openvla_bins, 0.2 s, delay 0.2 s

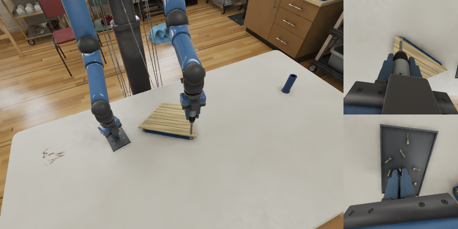R -288 118 986, 5 64 77, 65 -61 46, 8. L 89 3 836, 5 64 77, -98 16 -7, 33. Base. Camera 832, -6 -64 -76

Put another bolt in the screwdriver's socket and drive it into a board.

127 130 129 128 128 128 24 128 128 128 128 128 128 0 128 128 128
